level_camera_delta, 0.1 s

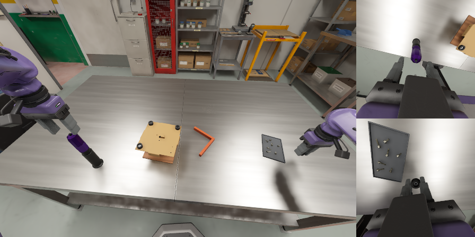R 563 523 309, 1 100 1, 100 -1 5, 24. L -383 335 283, 0 100 0, 100 0 -2, 60. Base. Head -3 45. Camera 589, 0 71 71, 100 0 0

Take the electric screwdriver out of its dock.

R430484497499500501477 L500500500 B500500500 E499500
